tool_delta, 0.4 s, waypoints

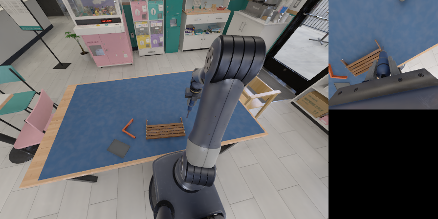R 185 576 482, 0 100 -1, 99 0 -12, 30. Base. Camera 835, 0 80 60, 100 0 0

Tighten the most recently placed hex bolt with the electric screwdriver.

R470475529500500476470 B500500500
